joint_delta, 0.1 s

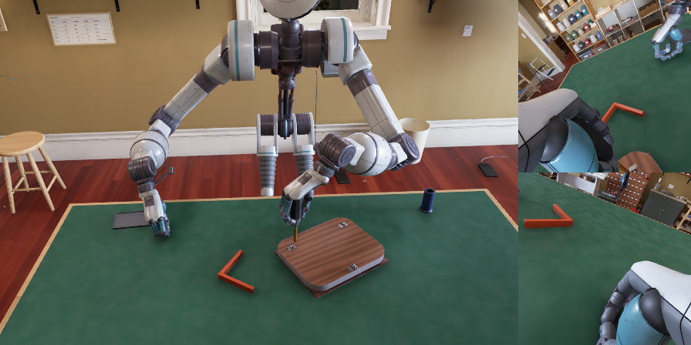R joints 6 45 15 108 59 -60 1, 542 -486 758, -4 23 -97, 100 5 -3, 0, tips 24 49 132, 28 66 134, 9 54 91. L joints 67 25 -42 103 59 -79 -12, 699 -22 937, 0 -3 -100, -45 89 -3, 22, tips 25 -38 153, 34 -81 154, 9 -81 154. Torso joints 476. Base. Camera 1793 -144 1795, -85 0 -53, 2 100 -3

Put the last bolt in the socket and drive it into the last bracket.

R500500500500500500500500t500501499i500499500m500500496 L501500500501500499501485t500474491i498514496m500511496 B500500500
